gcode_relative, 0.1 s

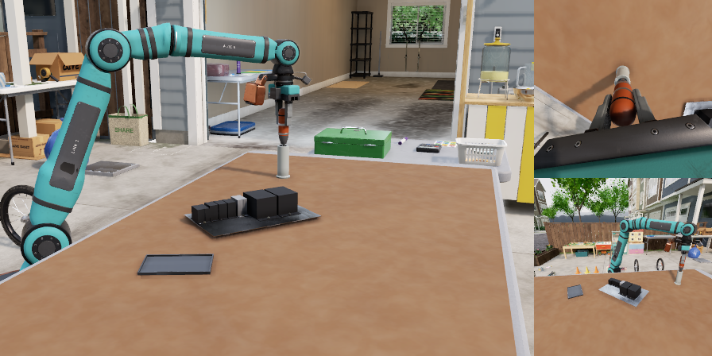R 684 454 192, 0 1 -100, 79 -61 0, 35. Camera 1116 -1372 475, -25 94 -25, 97 26 0

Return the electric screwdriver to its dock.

G91 G1 X-0.4 Y0.2 Z-3.7 A0.0 B0.0 C0.0 S24.6
